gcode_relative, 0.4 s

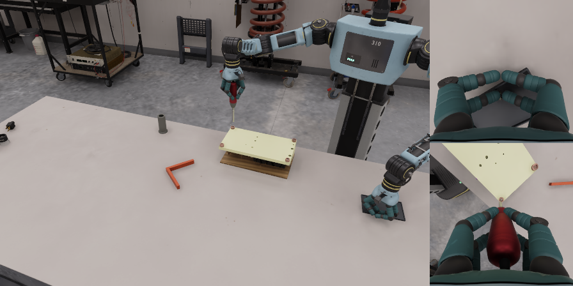R 541 -386 268, 1 7 -100, 91 -42 -1, 6, tips 20 -11 130, 19 11 130, -19 6 127, -19 -7 127. L 553 309 0, 18 -3 -98, -18 -98 0, 1, tips 19 8 109, 19 -9 109, -19 -9 109, -19 9 109. Base. Camera 1558 374 929, -62 -52 -59, -65 76 0

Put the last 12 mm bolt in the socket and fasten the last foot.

T1 G91 G1 X0.0 Y0.0 Z0.0 A0.0 B0.0 C0.0 S0.0
T2 G91 G1 X0.1 Y-0.1 Z-1.9 A0.0 B0.0 C0.0 S0.0
T2 M100 (thumb) 0.0 -1.9 -2.7
T2 M100 (index) 0.0 3.3 -3.3
T2 M100 (middle) 0.0 3.3 -4.2
T2 M100 (ring) 0.0 -3.6 -4.3
